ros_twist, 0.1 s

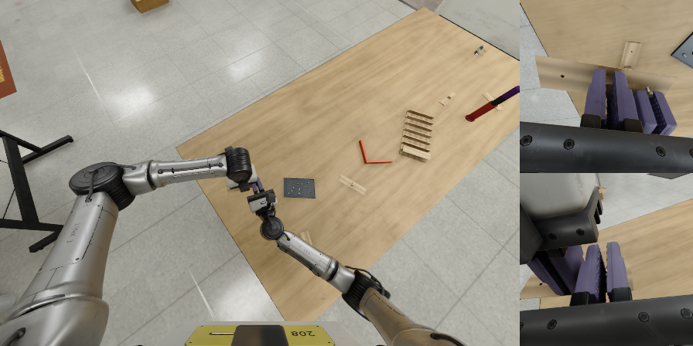R 433 16 974, 95 31 1, 31 -95 -2, 6. L 428 60 964, 0 0 -100, 27 -96 0, 7. Base. Head 0 69. Camera 216 0 1612, 37 0 -93, 0 -100 0

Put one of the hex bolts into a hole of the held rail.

right_twist: {linear: {x: -0.005, y: -0.001, z: -0.015}, angular: {x: 0.00, y: 0.00, z: 0.00}}
right_gripper: {position: 0.006}
left_twist: {linear: {x: 0.000, y: 0.000, z: 0.000}, angular: {x: 0.00, y: 0.00, z: 0.00}}
left_gripper: {position: 0.000}
cmd_vel: {linear: {x: 0.000, y: 0.000}, angular: {z: 0.00}}
head: {pan: 0.00, tilt: 0.00}
